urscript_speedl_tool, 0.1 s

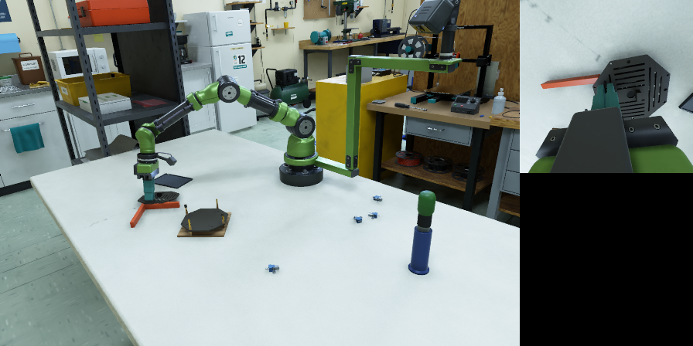R -422 552 1175, -9 98 -16, 0 16 99, 5. Camera 590, -2 38 92, 100 6 0

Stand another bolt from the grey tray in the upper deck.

speedl(in_tool([0.000, 0.000, 0.000, 0.00, 0.00, 0.00]), a=5)
rq_move(217)
